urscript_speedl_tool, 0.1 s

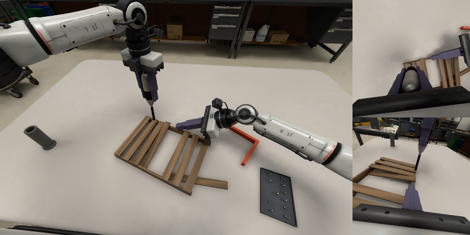R 14 468 372, -81 53 25, 29 -1 96, 0. L -101 350 428, 4 100 -1, 86 -4 -50, 36. Base. Head 6 48. Camera 509, 0 74 67, 100 0 0

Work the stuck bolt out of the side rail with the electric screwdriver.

speedl(in_tool([0.000, 0.000, 0.000, 0.00, 0.00, 0.00]), a=5) # right
rq_move(255) # right
speedl(in_tool([0.000, 0.000, 0.000, 0.00, 0.00, 0.00]), a=5) # left
rq_move(254) # left
set_base([0.000, 0.000, 0.00])
set_head([0.00, 0.00])
